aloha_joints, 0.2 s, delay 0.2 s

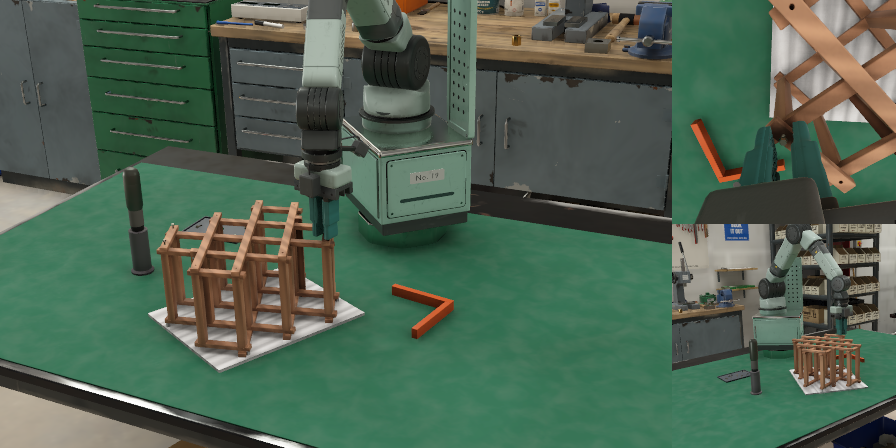R joints -44 37 12 108 -12 36 30, 281 342 188, 0 1 -100, 54 -84 -1, 16. Camera 739 1894 896, -27 -88 -40, -95 31 -3
[-0.760, 0.642, 0.211, 1.887, -0.209, 0.630, 0.526, 0.17]

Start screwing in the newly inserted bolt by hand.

[-0.608, 0.675, 0.414, 1.881, -0.407, 0.671, -0.104, 0.17]
